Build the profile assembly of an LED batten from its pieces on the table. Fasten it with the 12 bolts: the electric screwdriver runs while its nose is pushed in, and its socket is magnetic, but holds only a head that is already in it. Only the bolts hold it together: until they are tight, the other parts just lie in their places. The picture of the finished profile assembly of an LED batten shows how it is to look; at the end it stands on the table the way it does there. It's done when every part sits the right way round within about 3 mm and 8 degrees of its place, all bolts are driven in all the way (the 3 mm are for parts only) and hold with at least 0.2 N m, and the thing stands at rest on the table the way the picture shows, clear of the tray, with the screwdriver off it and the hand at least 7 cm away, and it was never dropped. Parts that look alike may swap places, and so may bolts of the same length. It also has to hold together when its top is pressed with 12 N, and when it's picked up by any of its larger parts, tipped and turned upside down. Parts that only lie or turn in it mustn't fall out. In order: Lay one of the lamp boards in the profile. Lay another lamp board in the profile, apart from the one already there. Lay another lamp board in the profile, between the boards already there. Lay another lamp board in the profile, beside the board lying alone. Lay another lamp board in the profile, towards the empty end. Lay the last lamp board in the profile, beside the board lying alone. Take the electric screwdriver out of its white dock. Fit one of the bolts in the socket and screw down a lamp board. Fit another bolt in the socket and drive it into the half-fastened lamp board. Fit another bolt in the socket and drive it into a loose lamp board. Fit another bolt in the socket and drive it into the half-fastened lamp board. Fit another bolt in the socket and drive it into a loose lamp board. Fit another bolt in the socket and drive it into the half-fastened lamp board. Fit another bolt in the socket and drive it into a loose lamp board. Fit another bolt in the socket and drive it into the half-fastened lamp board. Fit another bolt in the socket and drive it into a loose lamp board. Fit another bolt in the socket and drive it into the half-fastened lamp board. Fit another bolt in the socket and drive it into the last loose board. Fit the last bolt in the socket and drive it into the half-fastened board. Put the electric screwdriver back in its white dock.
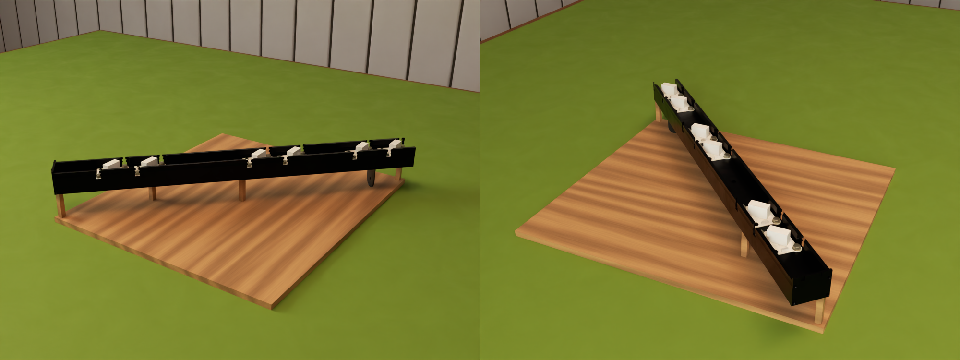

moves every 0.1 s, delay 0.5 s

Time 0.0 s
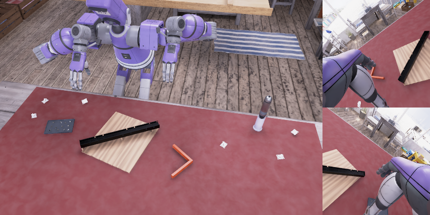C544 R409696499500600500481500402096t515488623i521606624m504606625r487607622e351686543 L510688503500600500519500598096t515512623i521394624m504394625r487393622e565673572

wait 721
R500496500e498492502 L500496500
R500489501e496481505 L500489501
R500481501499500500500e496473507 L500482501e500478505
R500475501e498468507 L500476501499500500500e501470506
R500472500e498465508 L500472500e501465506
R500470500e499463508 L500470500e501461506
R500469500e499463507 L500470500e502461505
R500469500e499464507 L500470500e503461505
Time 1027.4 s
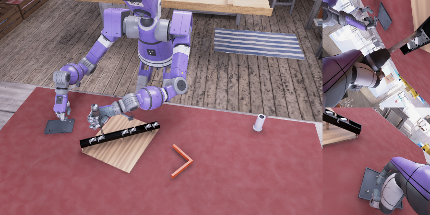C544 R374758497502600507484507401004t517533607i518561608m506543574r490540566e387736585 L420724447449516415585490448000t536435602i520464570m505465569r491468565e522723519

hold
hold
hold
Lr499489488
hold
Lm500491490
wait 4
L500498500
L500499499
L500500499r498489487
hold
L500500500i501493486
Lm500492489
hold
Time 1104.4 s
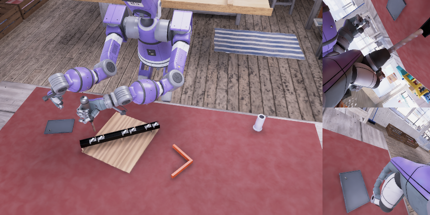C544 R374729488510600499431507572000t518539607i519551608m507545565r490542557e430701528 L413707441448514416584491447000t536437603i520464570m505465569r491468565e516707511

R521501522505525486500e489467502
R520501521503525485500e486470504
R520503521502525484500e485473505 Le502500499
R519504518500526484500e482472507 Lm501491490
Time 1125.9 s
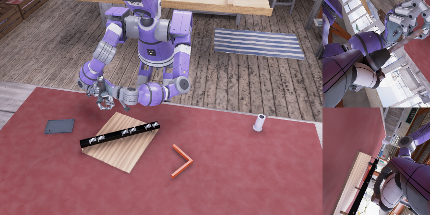C544 R428749501518525405598500519000t518541606i520550607m507545565r490542557e433674525 L414711495402509480520504402000t536437603i520464570m506465569r491469564e525721517

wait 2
L500499499m499491489
R498499503t500501499i500500499m500499502r500499502 L500499495500496499500e505498498
R496499506t500497499i499505500m500499505r500499505e493498501 L500499489499491498500i502492487
R493499510t500493501i499509501m500500506r500497507e487496501 L500500480499484497500r499489487e512498498
R490500512501500501500t500493501i498509501m499500506r500499506e484497501 L498501472498477497500e514498496
R492500511m499500505r500500504 L498503467498474496500
R494499508m500500502e490499502 L498498465498473497500e512480489
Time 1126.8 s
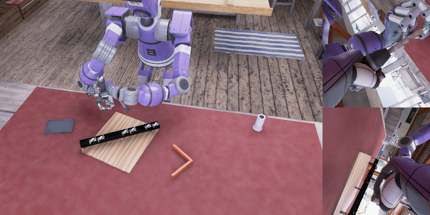C544 R428749501518525405598500519000t518541606i520550607m507545565r490542557e433674525 L414711494403509479521504402000t536437603i520464570m505465569r491468565e525721517

Rm500500501 L498500470499476497500m500491490
L498500475499481497500
L498500480499484498500
L497500477499482498500e483514507
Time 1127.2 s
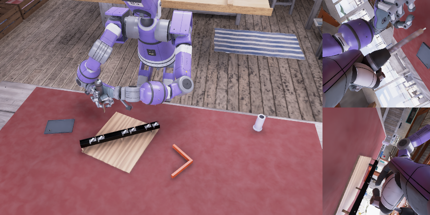C544 R424748506518526405598501518002t518534607i518559608m506544572r490540565e428674526 L414712483412511453547500412000t536437603i520464570m505465569r491468565e530720516

L496499471499479497500
L497502467500478497500m501491490
L498505470500482498500
L497509475501487498500r498488489
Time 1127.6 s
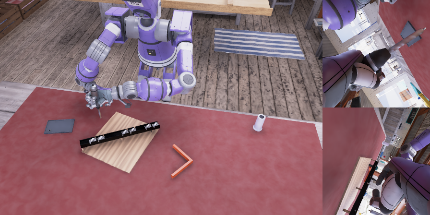C544 R423749507518527405598501519004t518533607i518561608m506544574r490541566e426673526 L413712469432513427573496432000t536437603i520464570m505465569r491468565e532711511

L496510479
L496510484501497499500m500492489
L498507490i501492487
L500504494
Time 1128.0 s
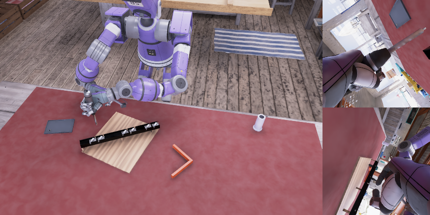C544 R423749507518527405598501518004t518533607i518561608m506544574r490541566e426673526 L412713457456513411589493455000t536437603i520464570m506465569r491469563e522719516

hold
Lr499488490
hold
hold
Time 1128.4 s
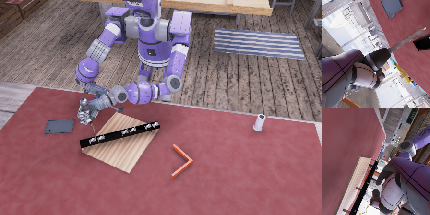C544 R423749507518527405598501518004t518533607i518561608m506544574r490541566e426673526 L411718448465514408593492463000t536437603i520464570m506465569r491469563e515719518

hold
Le493508508
Le487515514
L499499501e486515515
Lr499488490e484513516
Le483512517
